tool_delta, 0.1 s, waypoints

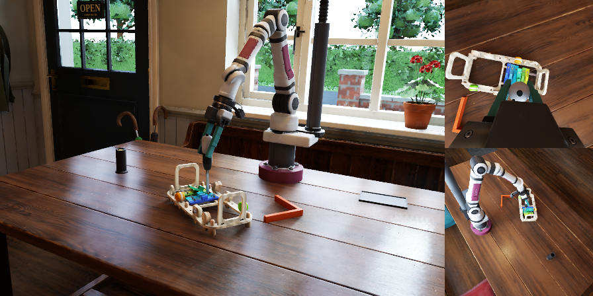R -43 302 1144, -33 92 -21, -57 -1 82, 35. Camera 471, 1 24 97, 100 -3 0

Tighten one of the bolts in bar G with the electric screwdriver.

R505501500500502500490
